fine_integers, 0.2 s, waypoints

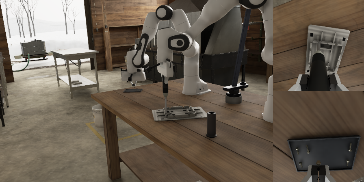R 383 -701 56, 0 0 -100, 74 -67 0, 2. L 516 -10 221, 3 -1 -100, -29 -96 0, 32. Camera 1281 1202 523, -42 -87 -24, -89 45 -6
38329,-70101,5618,-28679,-12791,1,188,51574,-1025,22051,31038,-4665,561,3160

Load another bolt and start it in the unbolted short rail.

38329,-70099,5626,-28679,-12791,0,0,51503,-1034,22278,31033,-4667,565,33
